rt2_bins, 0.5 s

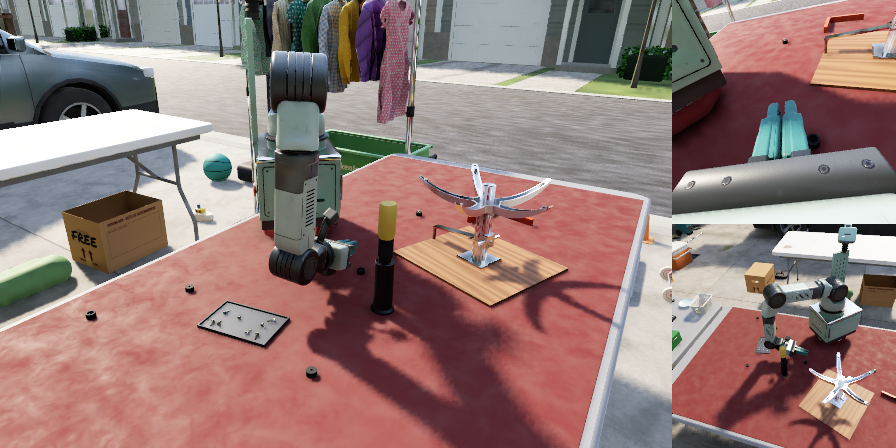R 89 -270 62, 64 72 -25, 75 -66 2, 6. Camera -134 -1239 548, 18 90 -40, 98 -19 1

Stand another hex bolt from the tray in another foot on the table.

0 128 128 114 130 128 127 255
